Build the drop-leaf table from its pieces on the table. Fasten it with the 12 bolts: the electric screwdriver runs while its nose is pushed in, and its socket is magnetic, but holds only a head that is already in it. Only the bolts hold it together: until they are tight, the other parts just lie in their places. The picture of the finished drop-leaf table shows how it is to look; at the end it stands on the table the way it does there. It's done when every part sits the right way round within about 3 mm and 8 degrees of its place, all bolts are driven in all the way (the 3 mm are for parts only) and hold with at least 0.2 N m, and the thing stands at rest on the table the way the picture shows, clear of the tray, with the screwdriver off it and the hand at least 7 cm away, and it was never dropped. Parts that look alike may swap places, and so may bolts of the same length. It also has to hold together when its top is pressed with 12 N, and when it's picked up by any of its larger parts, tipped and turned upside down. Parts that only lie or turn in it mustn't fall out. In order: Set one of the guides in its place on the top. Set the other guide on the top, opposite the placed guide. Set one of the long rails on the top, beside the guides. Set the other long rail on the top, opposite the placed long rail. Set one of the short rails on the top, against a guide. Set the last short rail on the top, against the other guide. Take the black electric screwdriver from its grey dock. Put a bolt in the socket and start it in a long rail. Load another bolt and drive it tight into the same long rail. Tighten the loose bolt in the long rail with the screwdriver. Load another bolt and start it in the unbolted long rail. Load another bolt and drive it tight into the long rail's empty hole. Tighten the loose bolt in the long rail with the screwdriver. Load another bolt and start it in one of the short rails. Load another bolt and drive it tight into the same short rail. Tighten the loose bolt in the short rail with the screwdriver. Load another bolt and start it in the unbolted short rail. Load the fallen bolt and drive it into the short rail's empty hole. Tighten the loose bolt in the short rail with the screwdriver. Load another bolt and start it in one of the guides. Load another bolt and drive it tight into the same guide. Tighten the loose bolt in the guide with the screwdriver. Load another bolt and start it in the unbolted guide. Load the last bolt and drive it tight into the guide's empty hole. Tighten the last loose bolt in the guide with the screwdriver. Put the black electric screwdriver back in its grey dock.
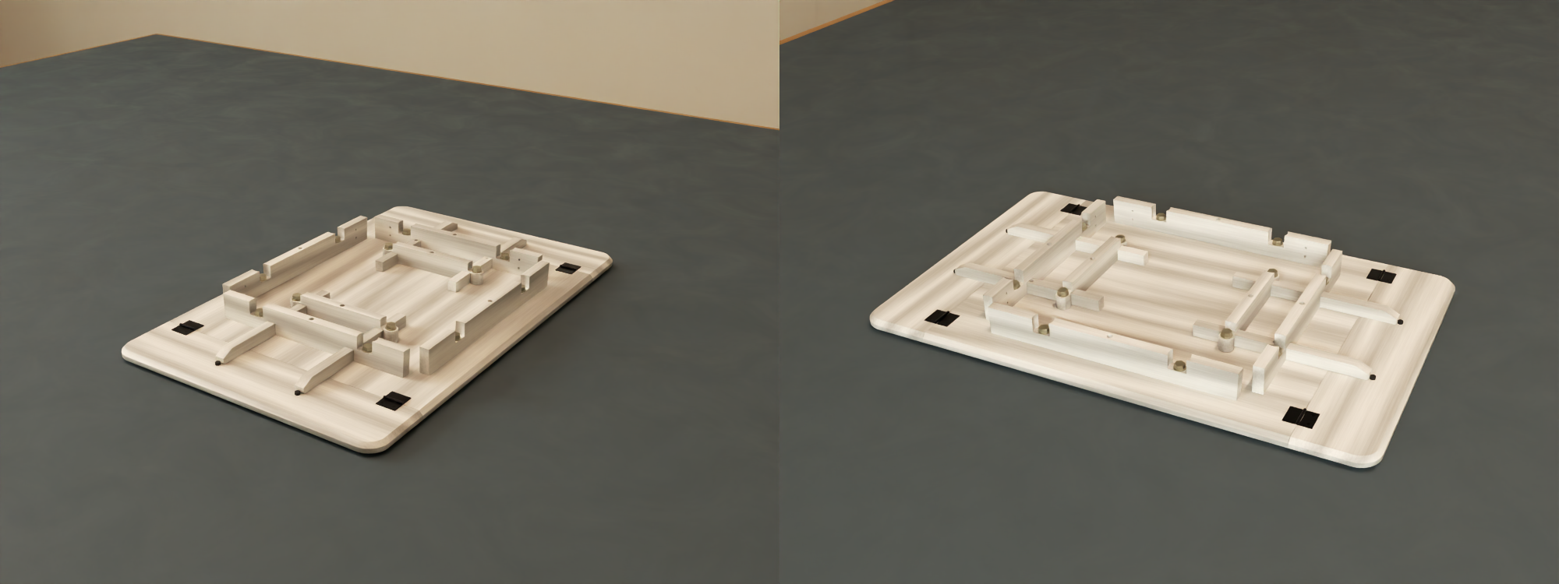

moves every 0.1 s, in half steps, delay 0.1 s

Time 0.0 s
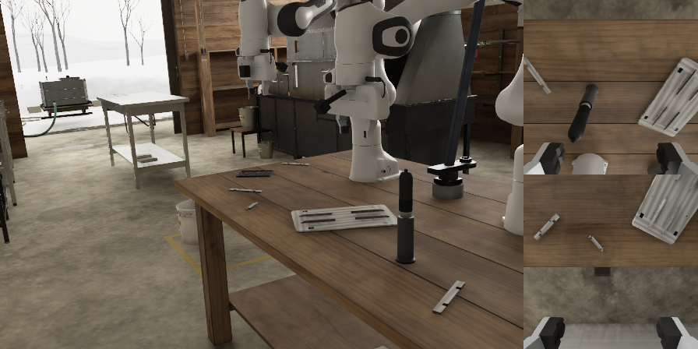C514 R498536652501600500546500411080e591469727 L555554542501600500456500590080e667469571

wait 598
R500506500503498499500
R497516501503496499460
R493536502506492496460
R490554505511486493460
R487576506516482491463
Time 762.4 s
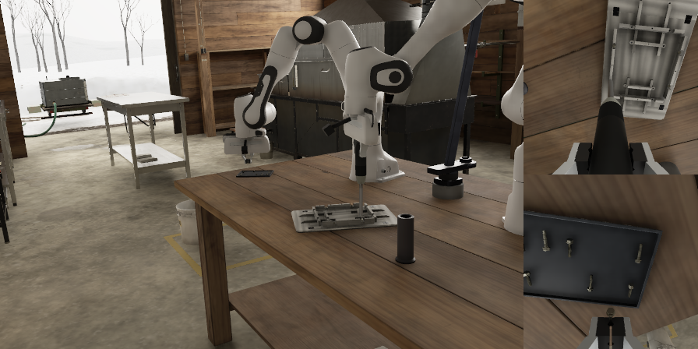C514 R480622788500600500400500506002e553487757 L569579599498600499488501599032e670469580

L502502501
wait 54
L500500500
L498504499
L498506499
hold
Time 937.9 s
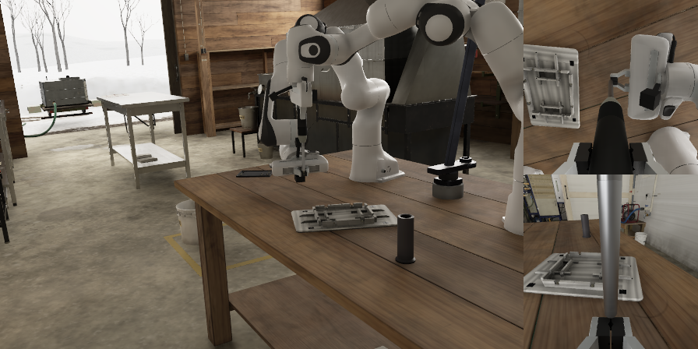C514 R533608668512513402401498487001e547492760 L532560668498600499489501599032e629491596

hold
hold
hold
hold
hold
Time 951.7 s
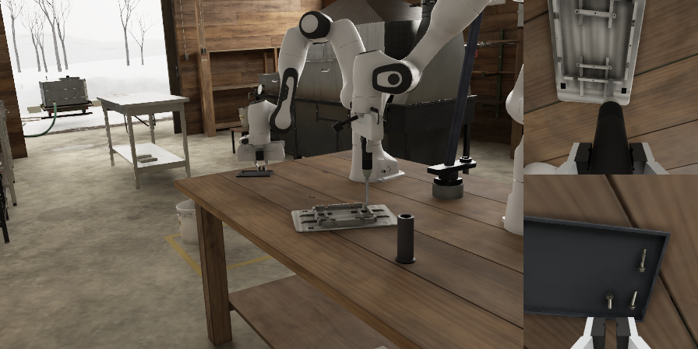C514 R495627770500600500600500491009e560484763 L579582628498600499489500599032e670469584

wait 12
L500492500
L500486500
L500482500
L500484500
L497486501
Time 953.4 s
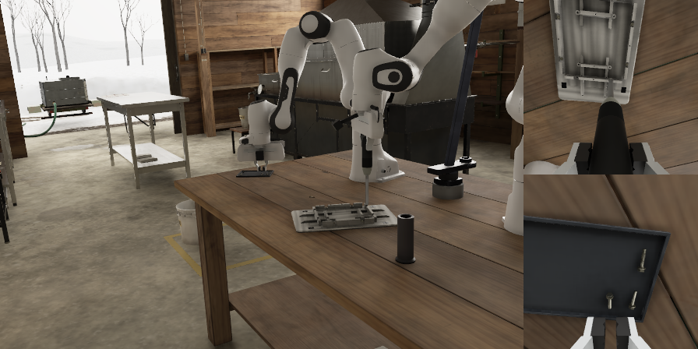C514 R495627770500600500600500491009e560484763 L579580628498600499489500599032e672469584

L498486499
L500490500
hold
hold
hold
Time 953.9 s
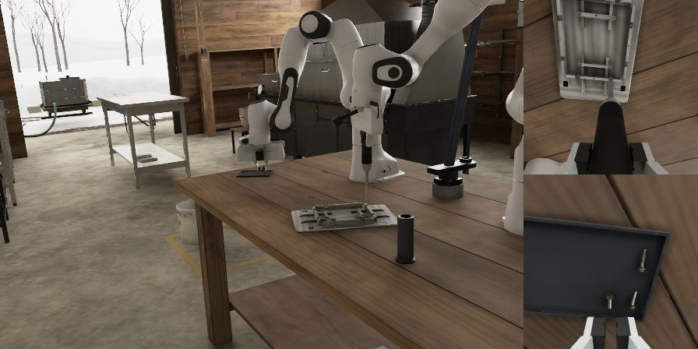C514 R495627770500600500600500491009e560484763 L578578628498600499489500599032e673469584

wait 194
R500504500
R500508500
R500512500
R497512501
R499512502
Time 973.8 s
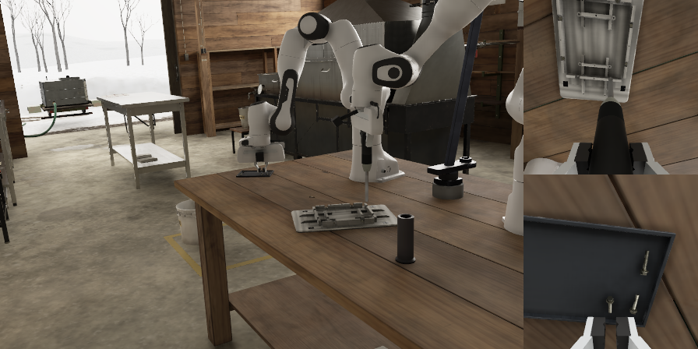C514 R495629770500600500600500492009e559485764 L578578628498600499489500599032e673469584

R500512500
R498510499
R498506499
R500504500
R500504500
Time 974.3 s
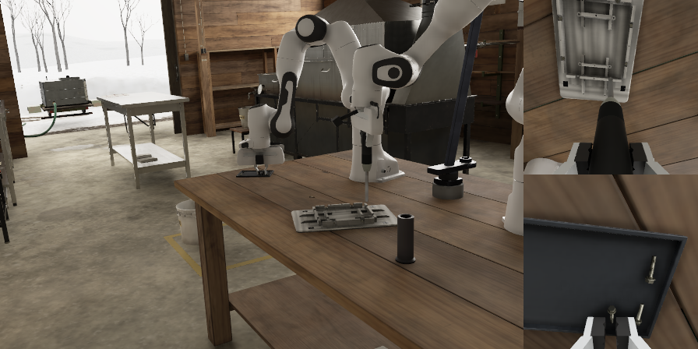C514 R494631770500600500600500491009e557487765 L578578628498600499489500599032e673469584

R500504500
R500504500
hold
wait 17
R500500500500500500491
hold
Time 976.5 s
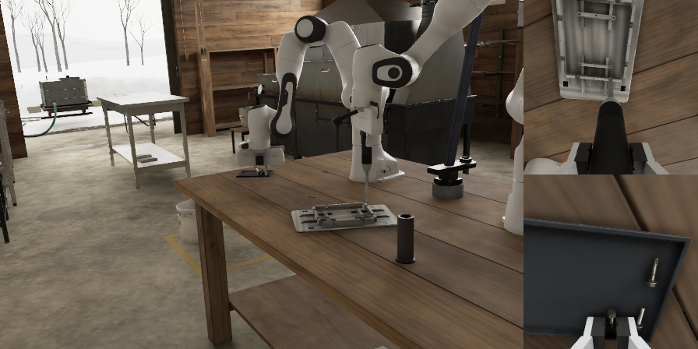C514 R495632770500600500600500491009e556488765 L578578628498600499489500599032e673469584

hold
hold
hold
hold
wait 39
R500496500 L494494504
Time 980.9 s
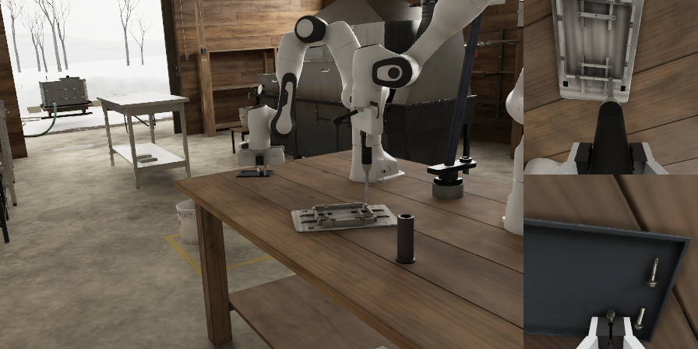C514 R495632770500600500600500491002e556488765 L578578628498600499489500599032e673469584

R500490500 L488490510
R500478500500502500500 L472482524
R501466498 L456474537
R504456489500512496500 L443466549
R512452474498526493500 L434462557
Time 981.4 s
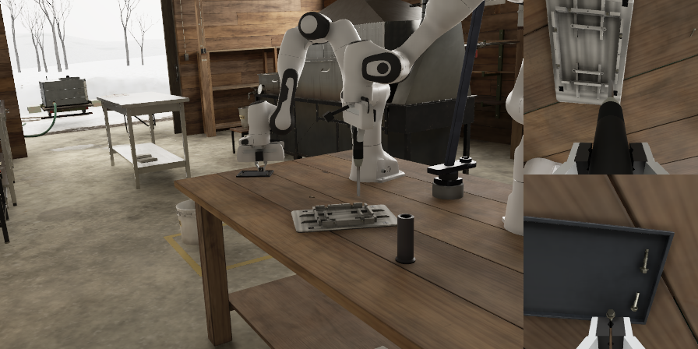C514 R495627770500600500599500490002e559485763 L571574635498600499489501599032e668469584

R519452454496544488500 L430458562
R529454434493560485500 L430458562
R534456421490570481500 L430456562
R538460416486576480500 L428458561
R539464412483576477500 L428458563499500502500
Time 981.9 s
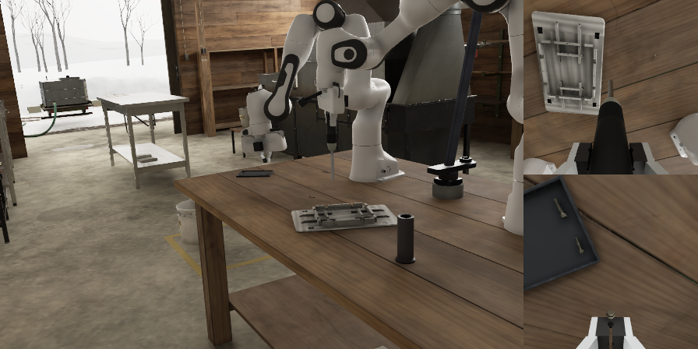C514 R502614754511599492581486442002e569476751 L553563651498600499489501599032e651475587

R539464412481576476500 L428460561
R539468412478574473500 L434464559
R540472410475574469500 L440470552
R538476409474572467500 L455486541
R535480411473570464500 L471500528
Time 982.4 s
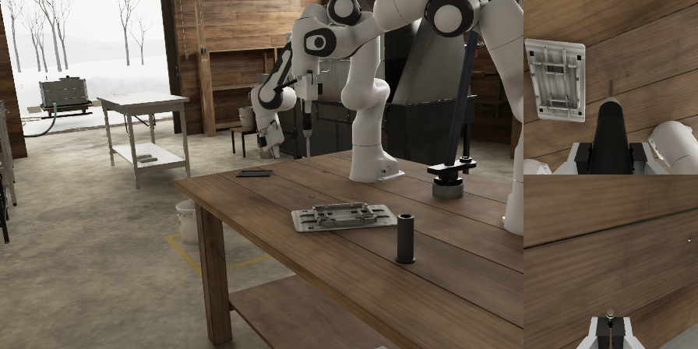C514 R512606731518591463518460410002e579471738 L535554666498600498489502599032e633486593

R537486411470568459500 L484510513
R535490411467564456500 L496510505
R532492414467560451500 L498506499
R533496416466556447500 L500502500
R531500416465552444500
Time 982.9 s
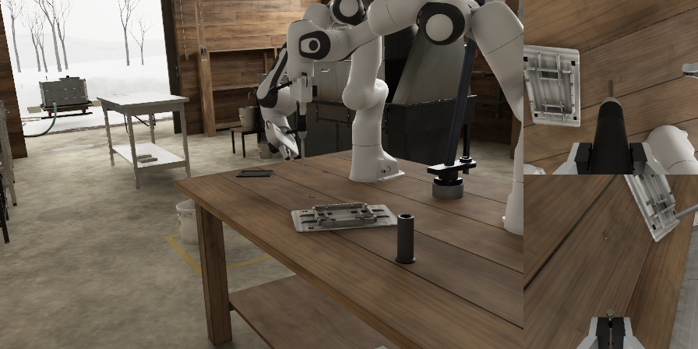C514 R522603707519569430448447433002e581470734 L532556668497600498489501599032e629490596

R530506413463548439500
R530510413462542435500e423530559
R527514414460536434500
R522514417461530439500
R521516420467522445500
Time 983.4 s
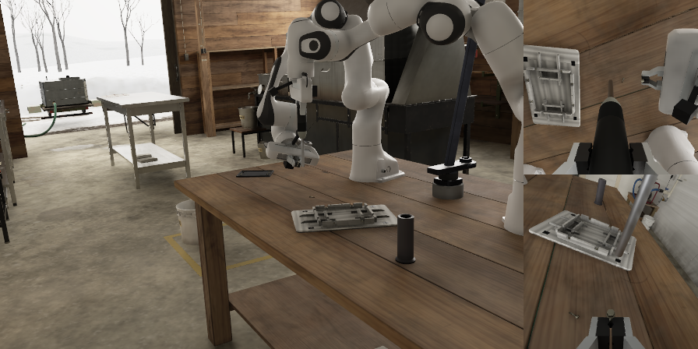C514 R529605684516531406406476476002e566476746 L532556668497600498489501599032e629490596

R517516430477514459500
R514512439486508475500
R508508454493504489500
R507504470
R503502486
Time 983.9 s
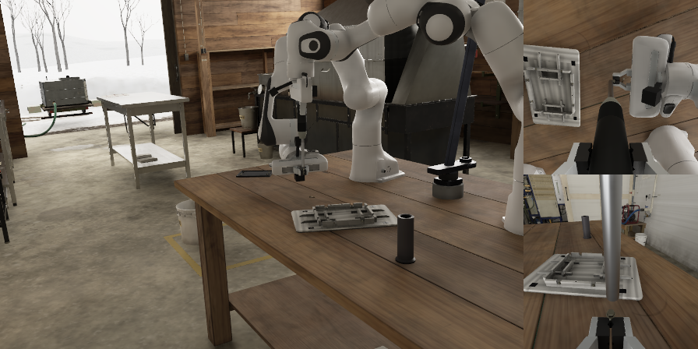C514 R533607668512512402401499487002e549489753 L532556668497600498489501599032e629490596

hold
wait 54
L500500500
L502506501
L504510501
L504506501
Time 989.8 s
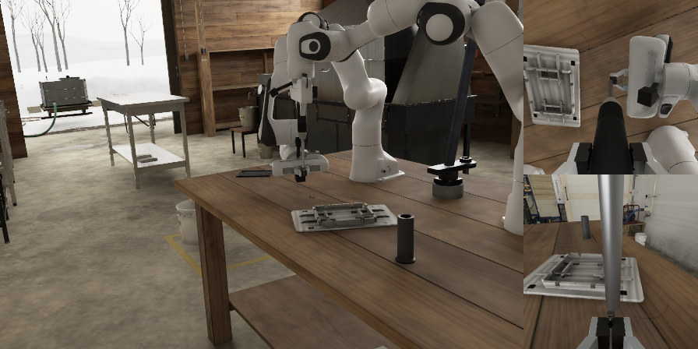C514 R533607667512512402401499487002e548489753 L533557668497600498489501599032e629490596

hold
hold
hold
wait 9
L500504500
L499510502
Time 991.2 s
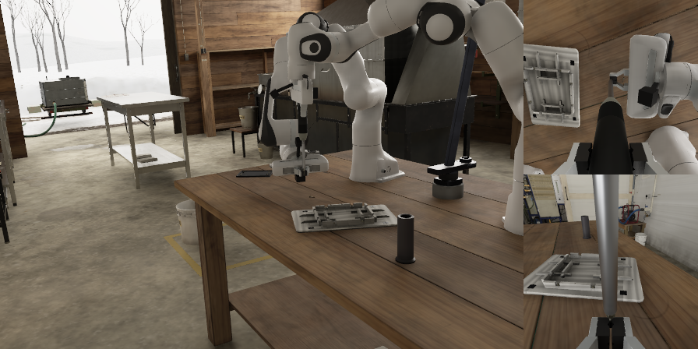C514 R533607667512512402401499487002e548489753 L533558669497600498489501599032e629490596

L499516502
L500516500
L500516500
L501512498
hold
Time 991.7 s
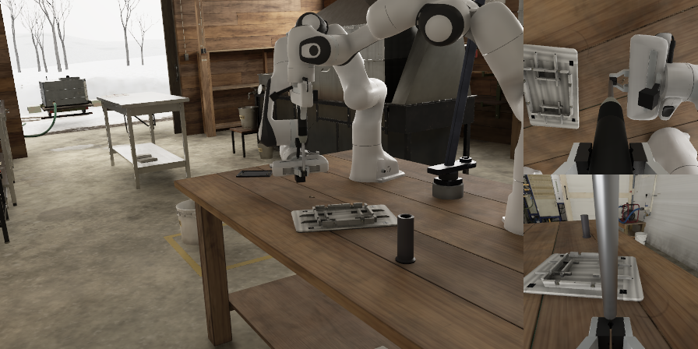C514 R533608667512513402401499488002e548490753 L533560669498600498489502599032e629491596

hold
L502502501
L502494501
L500494500
L499496502
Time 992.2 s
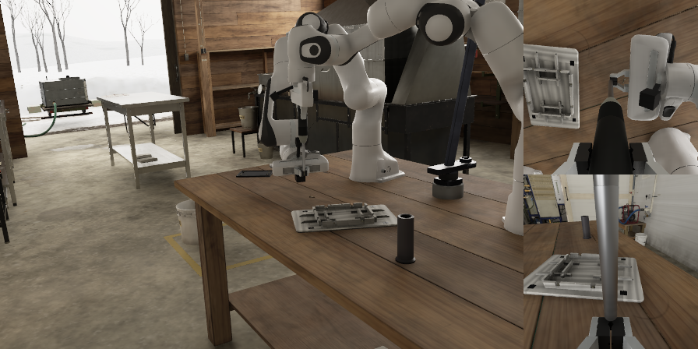C514 R533607667512512402401499487001e548489753 L533560669497600498489502599032e629491596

hold
hold
hold
hold
hold
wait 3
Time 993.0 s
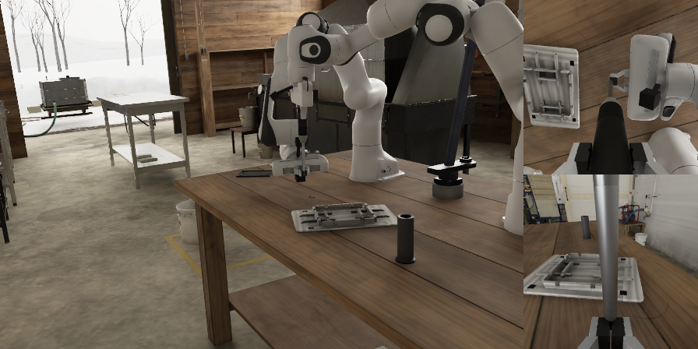C514 R533607667512512402401499487001e548489753 L533560669497600498489502599032e629491596

hold
hold
hold
hold
hold
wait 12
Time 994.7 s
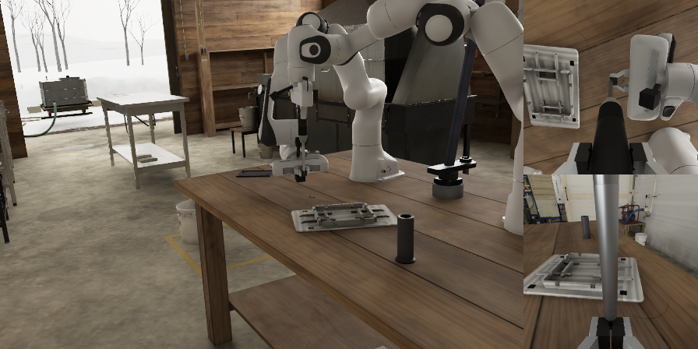C514 R533607667512512402401499487001e548489753 L533559669497600498489502599032e629491596

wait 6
L500498500503500499500
hold
hold
hold
hold
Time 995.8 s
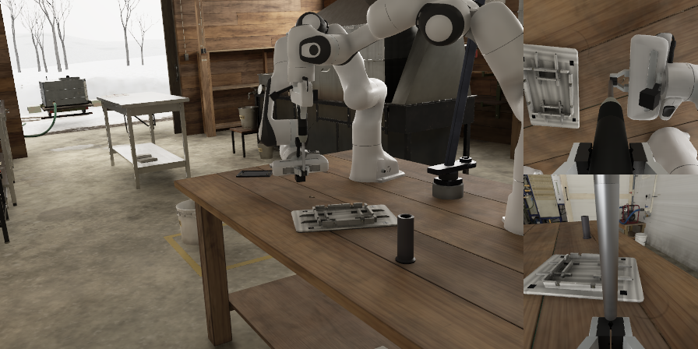C514 R533607667512512402401499487001e548489753 L533559669498600498489502599032e629491596

hold
hold
hold
hold
hold
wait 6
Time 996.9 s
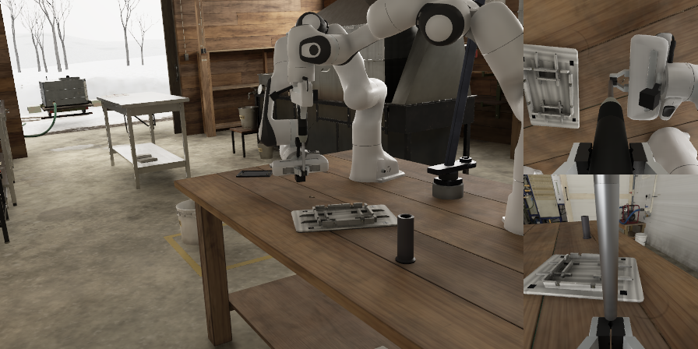C514 R533607667512512402401499487001e548489753 L533559669498600498489502599032e629491596

hold
hold
hold
hold
hold
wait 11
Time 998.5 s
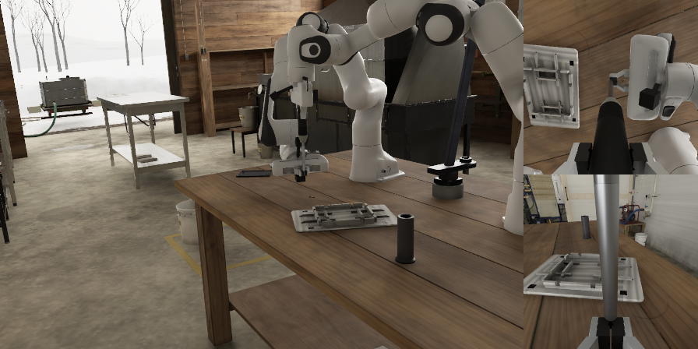C514 R533607667512512402401499487001e548489753 L533559669498600498489502599032e629491596

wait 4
R498502499500500500514
R498502499500500500513
hold
hold
hold
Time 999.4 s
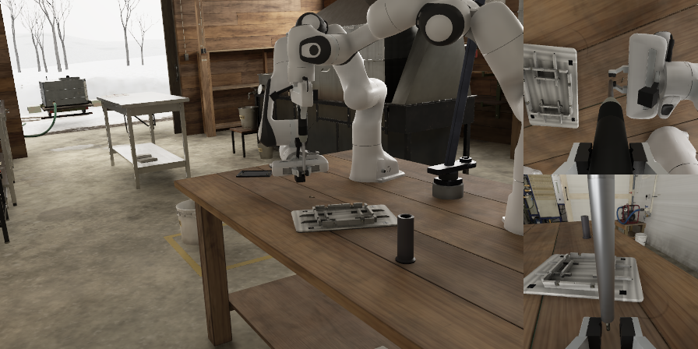C514 R533608667512512402401499487014e548490753 L533559669498600499489501599032e629491596

hold
L500498500
R501498503 L500494500
R500498506 L500488500
R497498514 L500480500
R495496524501500503500 L500474500
R495492537505498510500 L500474500
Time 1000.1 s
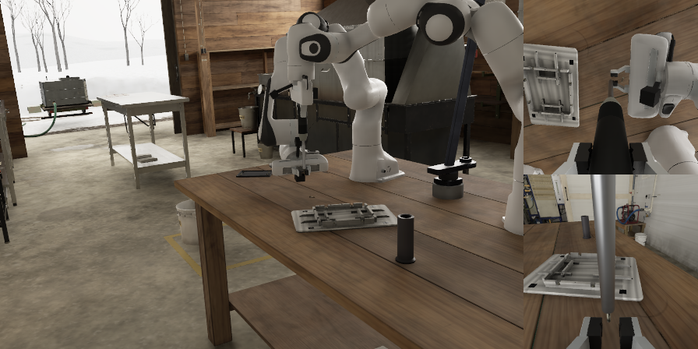C514 R533607669512512402401499488014e548489753 L533557669498600499489501599032e629490596

R493488542509496521495 L500478500
R492482540517490536500 L499486502
R491478537524482550500 L500490500
R487478540530474562500 L504494495
R480482544532470569500 L511496487
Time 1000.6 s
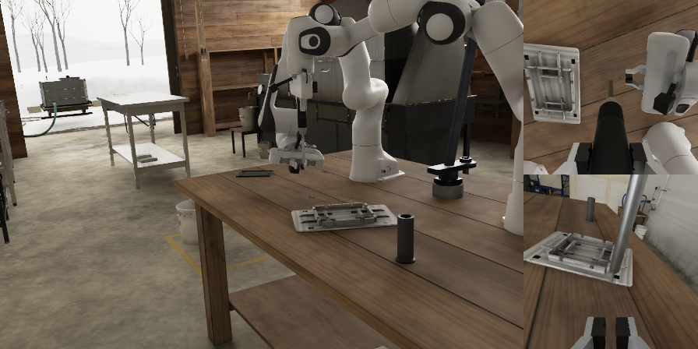C514 R531604679514527405405476479009e562478746 L533553669498600499489501599032e629490596

R478488549532462569500 L525494473
R474492554533458568500 L539494459
R470498559530452564500 L554496445
R466506562528448562500 L565506439
R462512567526444557500 L569516436
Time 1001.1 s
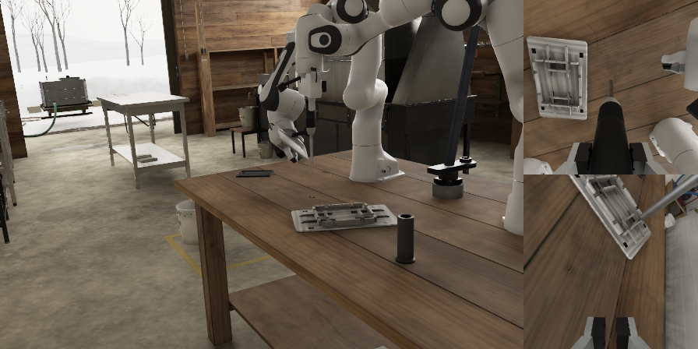C514 R525601693516562423450438439009e582470731 L541552660498600499489501599032e639481591

R462514569526440552500 L570526438
R462518569524438550500 L569534440
R460522568523434547500 L570536445
R462528567523430542500 L568538444
R466530564520426539500 L566536443
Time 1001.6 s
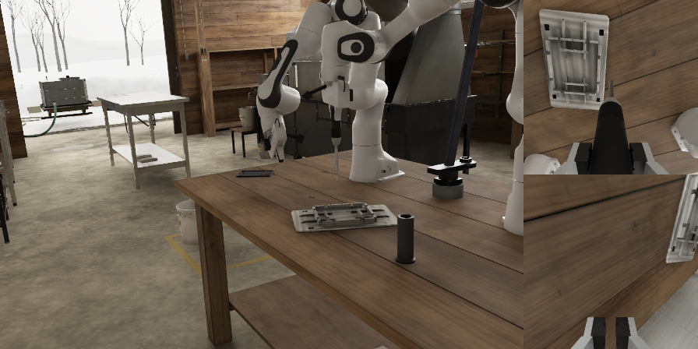C514 R514605711516584449523447419009e581470733 L560560644497600500489500599032e659472585

R468532558518426537500 L565536445
R471534551518424532500 L561534450
R476534542516422527500e465516538 L549536460
R483534534514422525500 L534536472
R492536523511422521500 L521536484
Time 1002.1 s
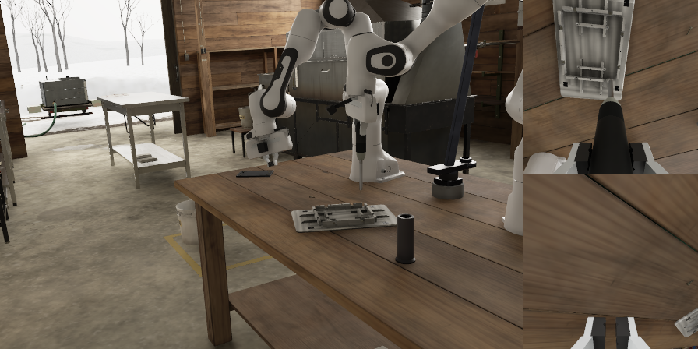C514 R506613727514596474585475453009e571473741 L576570631497600500489500599032e675469584

R499534508510420519500 L509530493
R508532495509420516500 L503520499
R518526479509418516500 L500510500
R532522461508418514500 L500504500
R542518445505420510500
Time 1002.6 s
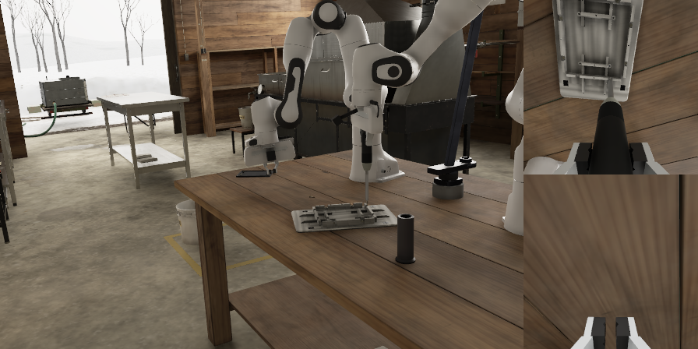C514 R506621728509599492597493524009e565477745 L578577629498600499489501599032e673469584

R551512431504426508500
R556506423502432505500
R558500417502440505500
R558498417500448504500
R559494415499454502500
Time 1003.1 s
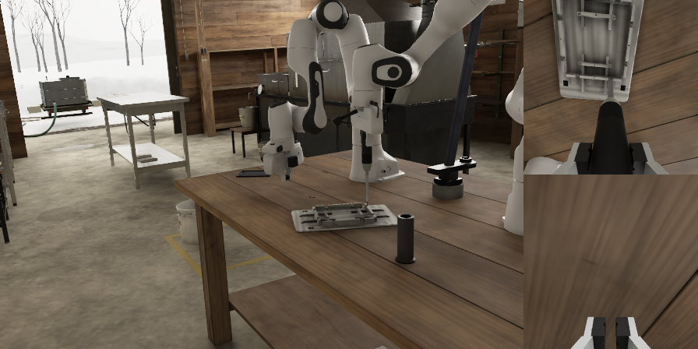C514 R520624709504600501560497580009e565476737 L578578629498600499489501599032e673469584

R557492415499460502500
R557492415499464502500
R555494420497466501500
R546504434497472501500
R534514449499478502500
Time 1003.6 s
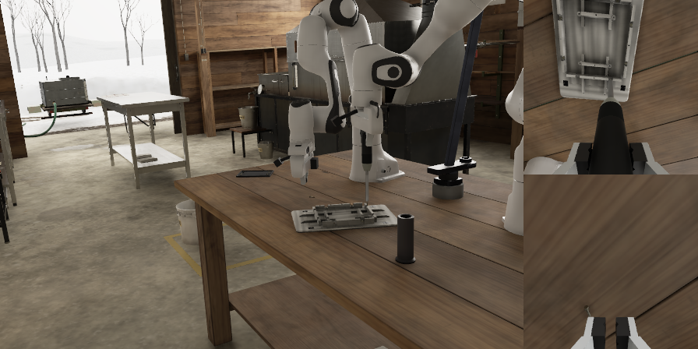C514 R535621687501600502526498596009e570474728 L578578629498600499489501599032e673469584

R523524468500488500500
R511528483498494499500
R504526495
R500518500
hold
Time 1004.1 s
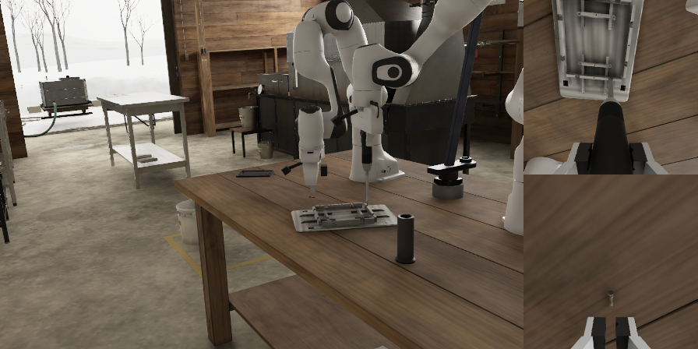C514 R541627679500600501515499599009e562478723 L578578629498600499489501599032e673469584

hold
hold
hold
hold
hold
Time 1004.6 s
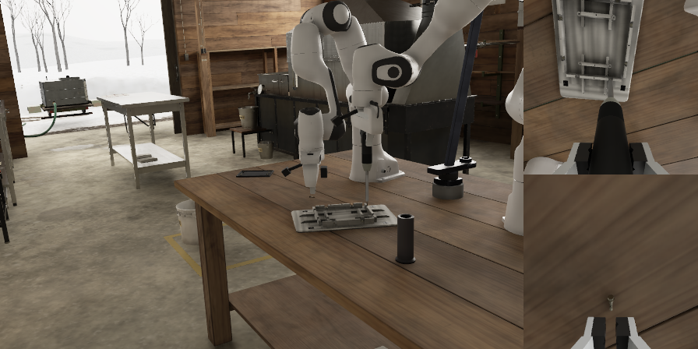C514 R540628679500600501515499599009e561479722 L578578629498600499489501599032e673469584

hold
hold
hold
hold
hold
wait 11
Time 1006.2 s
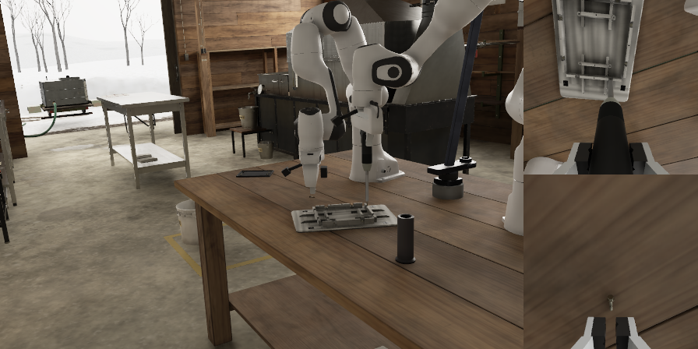C514 R540628679500600501515499599009e561479722 L578578629498600499489501599032e673469584

hold
hold
hold
hold
hold
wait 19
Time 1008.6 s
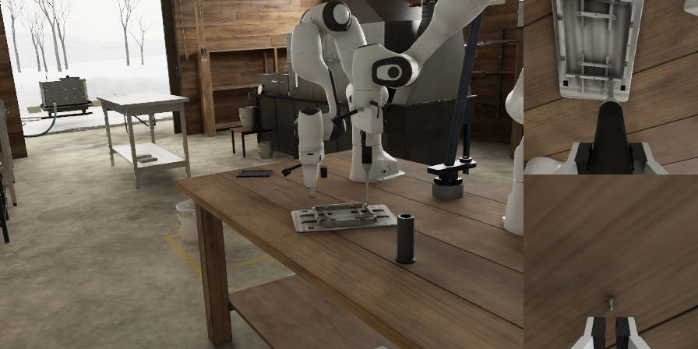C514 R540628679500600501515499599009e561479722 L578578629498600499489501599032e673469584

hold
hold
hold
hold
hold
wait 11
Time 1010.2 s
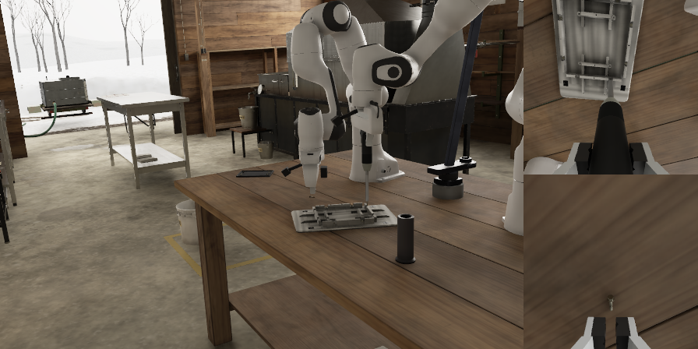C514 R540628679500600501515499599009e561479722 L578578629498600499489501599032e673469584

hold
hold
hold
hold
hold
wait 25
